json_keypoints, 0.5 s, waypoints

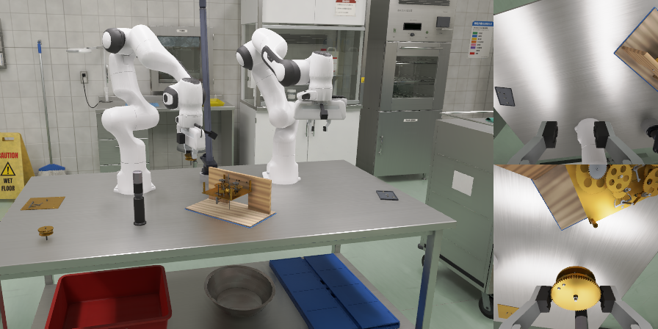R 395 -142 245, -1 -2 -100, 97 24 -1, 49. L 499 341 349, 0 1 -100, -23 -97 -1, 38. Camera 2079 -364 663, -93 25 -26, 25 97 2
{"right": {"points": [396.0, -140.5, 365.3, 362.0, -150.8, 245.7, 428.5, -134.1, 245.0]}, "left": {"points": [498.9, 339.7, 469.2, 492.7, 312.4, 349.0, 506.1, 368.7, 349.5]}}

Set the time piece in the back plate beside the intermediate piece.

{"right": {"points": [388.1, -6.5, 326.9, 367.7, -30.0, 207.1, 408.0, 15.4, 206.7]}, "left": {"points": [499.0, 339.9, 469.2, 492.8, 312.5, 349.0, 506.2, 368.7, 349.4]}}
